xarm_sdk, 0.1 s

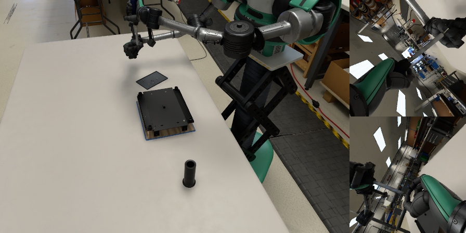R 486 -279 237, -18 93 32, 98 20 -2, 0, tips 19 40 106, 19 53 107, 7 45 63, -10 43 56, -22 42 51. L 531 -326 388, 68 -73 -7, 73 67 13, 0, tips 35 -64 103, 20 -38 67, 5 -37 67, -9 -33 63, -22 -32 60. Base. Camera 865 750 819, -36 -64 -68, -88 48 1
right.set_servo_cartesian([485.9, -279.4, 237.2, -3.2, -71.1, -75.6])
right.set_gripper_position(0)
right.move_thumb(19.3, 40.1, 106.1)
right.move_index(19.2, 52.6, 107.4)
right.move_middle(6.6, 45.1, 62.6)
right.move_ring(-9.8, 42.6, 55.7)
right.move_little(-22.0, 42.0, 50.9)
left.set_servo_cartesian([531.2, -326.2, 388.2, 117.0, 81.7, 69.9])
left.set_gripper_position(0)
left.move_thumb(35.0, -64.0, 102.5)
left.move_index(20.0, -38.1, 67.2)
left.move_middle(5.3, -36.9, 67.2)
left.move_ring(-9.3, -33.1, 62.7)
left.move_little(-21.8, -31.7, 60.1)
base.move(0.0, 0.0, 0.0)

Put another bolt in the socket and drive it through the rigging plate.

right.set_servo_cartesian([485.9, -279.4, 237.0, -3.2, -71.0, -75.4])
right.move_thumb(19.5, 45.1, 103.5)
right.move_index(19.9, 48.6, 105.4)
right.move_middle(6.6, 44.9, 62.7)
right.move_ring(-9.8, 42.8, 55.4)
right.move_little(-21.4, 41.1, 51.5)
left.set_servo_cartesian([531.1, -326.1, 388.7, 118.6, 81.6, 71.5])
left.move_thumb(34.6, -65.0, 101.7)
left.move_index(20.9, -45.2, 58.3)
left.move_middle(4.6, -46.0, 58.3)
left.move_ring(-10.3, -44.1, 53.7)
left.move_little(-22.4, -41.5, 47.3)
